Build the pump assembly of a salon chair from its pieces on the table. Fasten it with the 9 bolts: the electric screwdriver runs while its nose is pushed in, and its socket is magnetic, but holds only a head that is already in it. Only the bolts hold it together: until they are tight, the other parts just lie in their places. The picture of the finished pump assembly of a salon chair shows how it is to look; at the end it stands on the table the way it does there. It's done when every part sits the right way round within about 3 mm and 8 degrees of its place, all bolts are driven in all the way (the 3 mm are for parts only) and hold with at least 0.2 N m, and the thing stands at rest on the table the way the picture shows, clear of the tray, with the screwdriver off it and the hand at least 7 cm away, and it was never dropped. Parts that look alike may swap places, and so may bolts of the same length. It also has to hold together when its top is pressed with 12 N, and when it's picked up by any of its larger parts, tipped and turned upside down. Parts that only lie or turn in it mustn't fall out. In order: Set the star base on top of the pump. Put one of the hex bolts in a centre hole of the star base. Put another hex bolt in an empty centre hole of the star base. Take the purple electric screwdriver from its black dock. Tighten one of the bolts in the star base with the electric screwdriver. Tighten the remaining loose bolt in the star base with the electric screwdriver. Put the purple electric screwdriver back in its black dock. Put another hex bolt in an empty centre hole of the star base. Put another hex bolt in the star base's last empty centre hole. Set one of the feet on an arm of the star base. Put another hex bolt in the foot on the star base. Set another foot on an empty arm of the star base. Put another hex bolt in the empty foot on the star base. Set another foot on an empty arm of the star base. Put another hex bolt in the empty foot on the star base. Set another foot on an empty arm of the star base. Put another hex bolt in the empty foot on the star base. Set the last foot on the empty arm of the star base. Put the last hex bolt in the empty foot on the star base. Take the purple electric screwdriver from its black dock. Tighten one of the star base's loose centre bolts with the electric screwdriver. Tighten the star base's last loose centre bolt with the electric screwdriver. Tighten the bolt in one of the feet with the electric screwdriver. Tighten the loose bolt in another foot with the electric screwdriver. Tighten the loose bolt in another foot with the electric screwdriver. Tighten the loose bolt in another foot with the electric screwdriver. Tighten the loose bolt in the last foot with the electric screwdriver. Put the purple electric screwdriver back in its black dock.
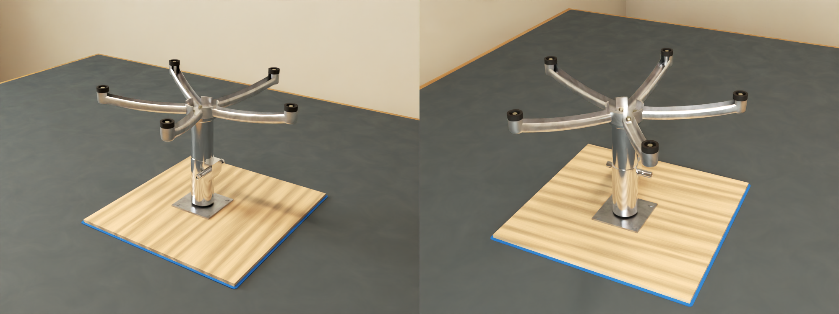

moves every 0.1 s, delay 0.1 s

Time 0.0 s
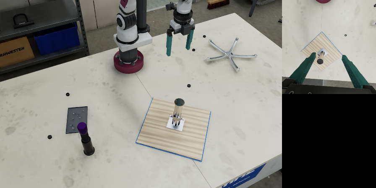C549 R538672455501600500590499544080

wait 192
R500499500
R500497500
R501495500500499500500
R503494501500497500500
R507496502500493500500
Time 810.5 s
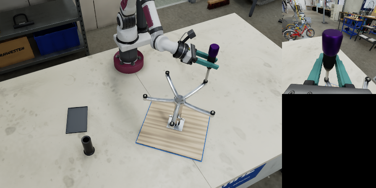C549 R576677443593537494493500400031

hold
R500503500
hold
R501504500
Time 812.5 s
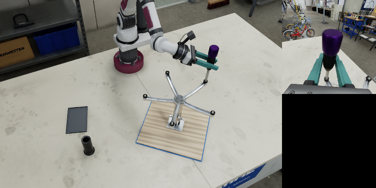C549 R576679443593537494493500400031

hold
hold
R500504500
hold
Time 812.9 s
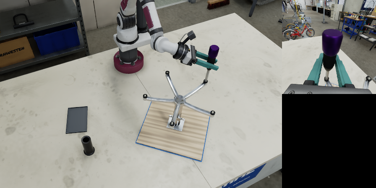C549 R576679443593537494493500400031

hold
hold
R500504500
hold
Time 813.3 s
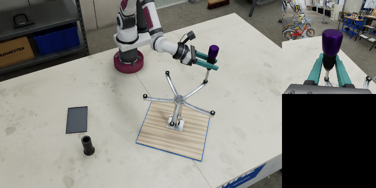C549 R576679443593537494493500400031

hold
hold
hold
hold
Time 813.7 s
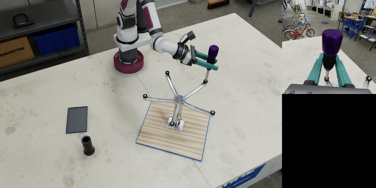C549 R576679443593537494493500400031

hold
hold
hold
hold
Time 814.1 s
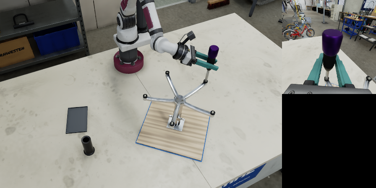C549 R576679443593537494493500400031

hold
hold
hold
hold
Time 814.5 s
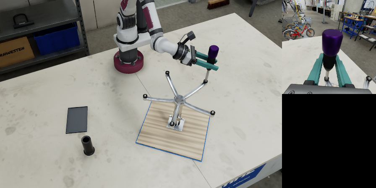C549 R576679443593537494494499400031

R500503499
hold
hold
hold
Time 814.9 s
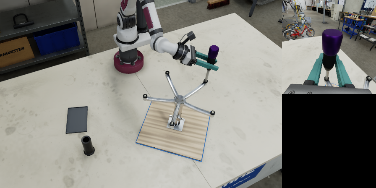C549 R576679443593537494494500400031

hold
hold
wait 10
R500502500
R500500500
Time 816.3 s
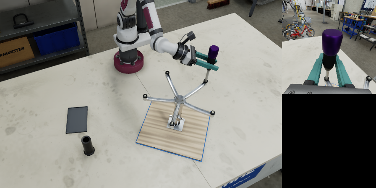C549 R576679443593537494494500400031

R500498500
R501494500
R501489497499501500500
R501481492499503500500
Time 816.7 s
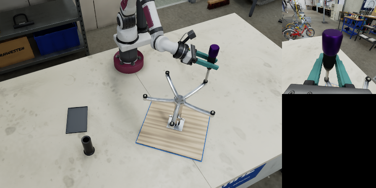C549 R576677443592538494493500400031

R502480484499507499500
R502481474500512499500
R502484464500516500500
R502488454500520500500
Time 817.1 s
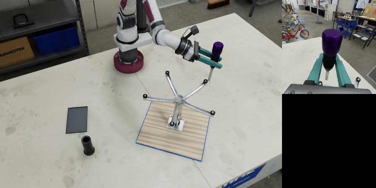C549 R577670434591537482481499402031

R501492449500523500500
R499496447499525500500
R497500448499524500500
R496504450500522500500
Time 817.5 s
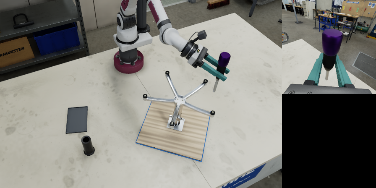C549 R578667413581538455451499413031

R496507457499519500500
R496510466499516500500
R496511477499511500500
R497510488500506500500
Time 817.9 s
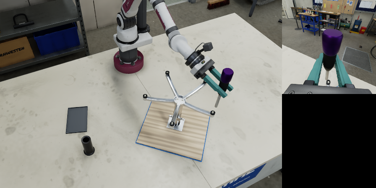C549 R576671397567538436432499427031

R498506495500503500500
R499503498
hold
hold
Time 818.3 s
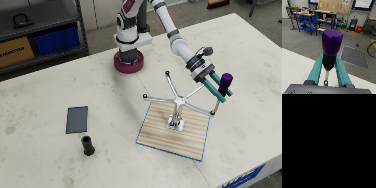C549 R576674394565538434429499430031

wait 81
R500500500
R499501500
R498502501
R498503502
R498503503
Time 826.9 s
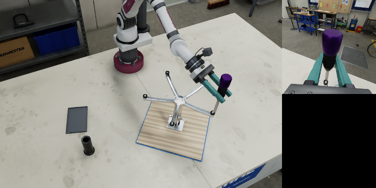C549 R575674395565538434429499430031

R498504503
R498505502
R499504501
R500503500
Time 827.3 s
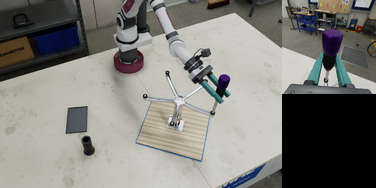C549 R574676396565538434429499430031

R500502500
R500503500
hold
hold
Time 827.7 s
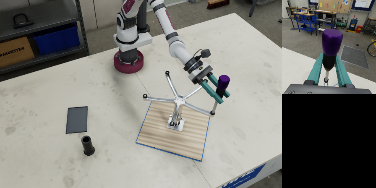C549 R574677396565537434429499430031

hold
R499503500
hold
R500503500
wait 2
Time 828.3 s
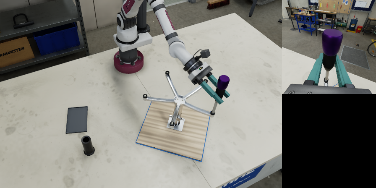C549 R574677396565537434429500430031

hold
hold
hold
hold
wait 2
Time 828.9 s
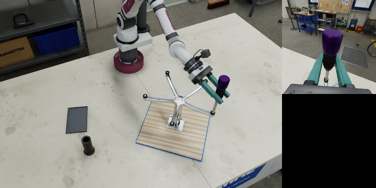C549 R574677396565537434429499430031

hold
hold
R500502500
R500501500
R500499501
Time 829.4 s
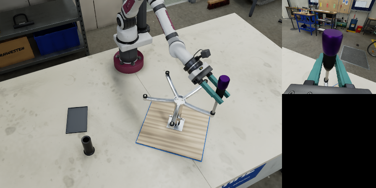C549 R574677396565537434429499430031

R500497501
R500494500
R500493499
R501494499
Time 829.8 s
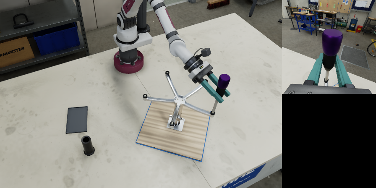C549 R574675396565538434429499430031

R503495498
R504497497
R503499497
R503499498499500500500
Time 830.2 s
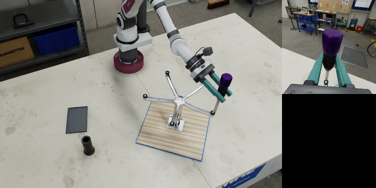C549 R576674395565538434429499430031

hold
hold
R500499500
hold
hold
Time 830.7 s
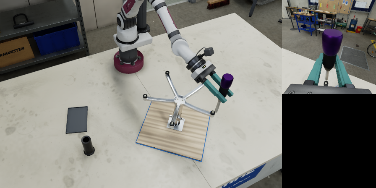C549 R576674394565537434429499430031

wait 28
R499500500
R498501501
R497502502
R497502503
R497503504
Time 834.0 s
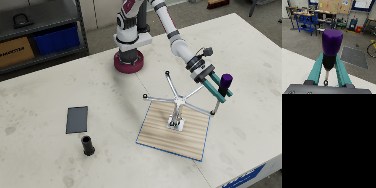C549 R576674395565537434429499430031

R497504504
R498504502
R499503501
R500503501
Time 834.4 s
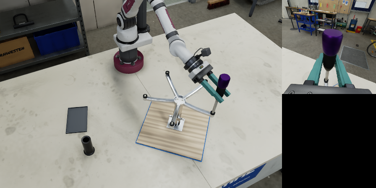C549 R574676396565537434429499430031

R500503501
hold
R500502500
hold
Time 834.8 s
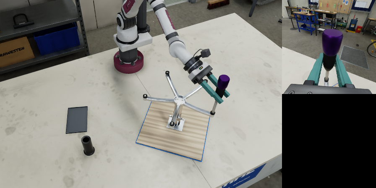C549 R574677396565537434429499430031

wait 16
R500500500
R500499500
R500496500
R500494500
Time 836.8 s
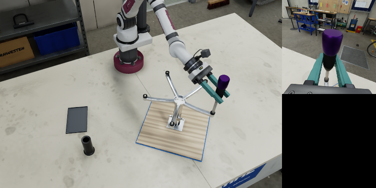C549 R575677396565537434429499430031

R500492500
R501492500
R502494499
R503496497
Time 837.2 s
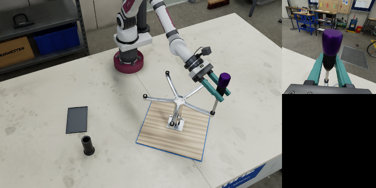C549 R575674396565537434429499430031

R503497496
R503499497
R502499498
hold
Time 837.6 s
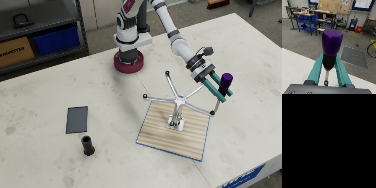C549 R576674395565537434429499430031

hold
hold
hold
hold
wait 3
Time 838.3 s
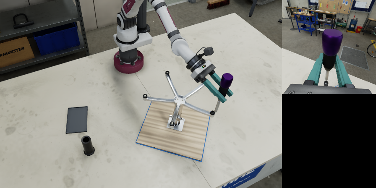C549 R576674394565537434429499430031

hold
hold
hold
hold
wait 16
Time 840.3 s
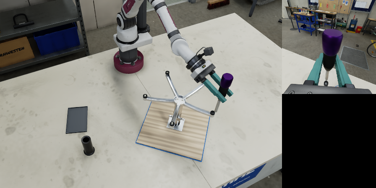C549 R576674394565537434429499430031

hold
hold
hold
hold
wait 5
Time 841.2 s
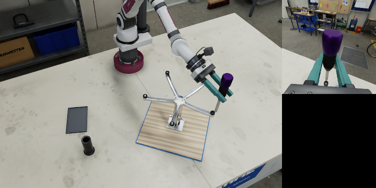C549 R576674394565537434429499430031

hold
hold
hold
hold
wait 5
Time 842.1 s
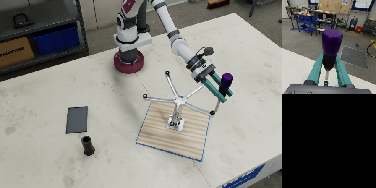C549 R576674394565537434429499430031

hold
hold
hold
hold
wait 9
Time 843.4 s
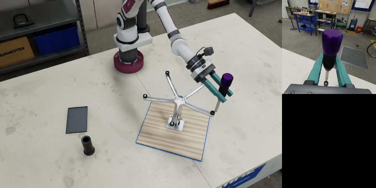C549 R576674394565537434429499430031

hold
hold
hold
hold
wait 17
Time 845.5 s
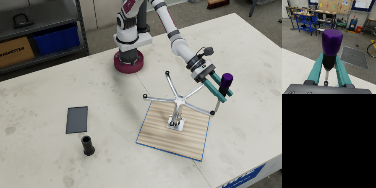C549 R576674394565537434429499430031

hold
hold
hold
hold
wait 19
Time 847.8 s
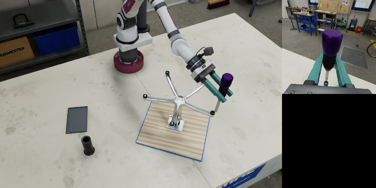C549 R576674394565537434429499430031

hold
hold
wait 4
R499500501
R498500502
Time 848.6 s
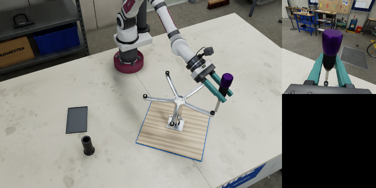C549 R576674395565537434429499430031

R497500503
R497501503
R497502503
R498503502
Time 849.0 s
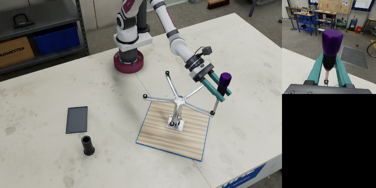C549 R575674396565537434429499430031

R499503502
R500503501
R500502501
R500502500
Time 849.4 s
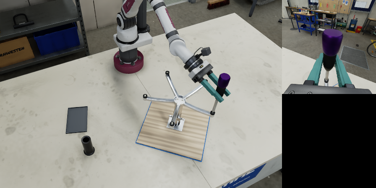C549 R575675396565537434429499430031

hold
hold
R500500500
hold
hold
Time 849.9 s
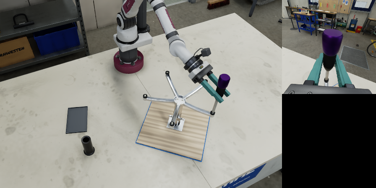C549 R575676396565537434429499430031

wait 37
R500500500
R500501500
R500502500
R500502500
R499502500
R500503500
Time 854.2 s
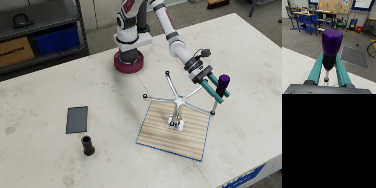C549 R575677396565537434429499430031

R500503500
R500503500
hold
R500503500
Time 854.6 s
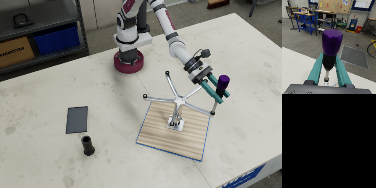C549 R575677396565537434429499430031

hold
R500503500
R500503500
R500504500
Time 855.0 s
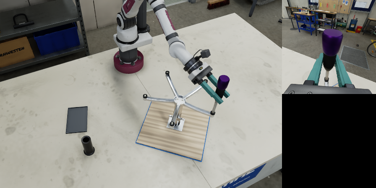C549 R575677396565537434429499430031

hold
hold
hold
hold
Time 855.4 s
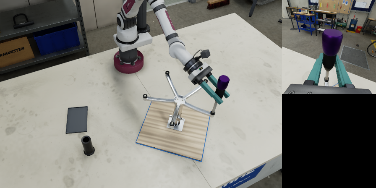C549 R575678396565537434429499430031

R500504500
hold
hold
hold
